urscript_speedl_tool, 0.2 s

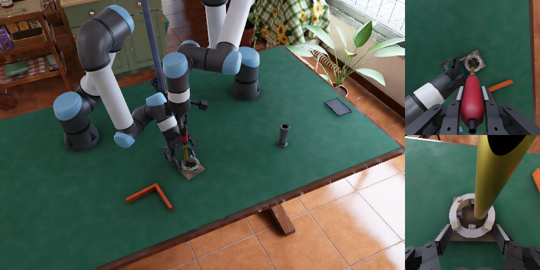R -109 1042 899, 40 75 -52, -80 1 -60, 75. L -105 837 876, 1 100 0, 13 0 -99, 29. Camera 1825, -3 71 71, 100 4 0

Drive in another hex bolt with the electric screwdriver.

speedl(in_tool([0.000, 0.001, 0.000, 0.00, 0.00, 0.00]), a=5) # right
rq_move(45) # right
speedl(in_tool([-0.056, -0.016, 0.028, 0.00, 0.00, 0.00]), a=5) # left
rq_move(210) # left
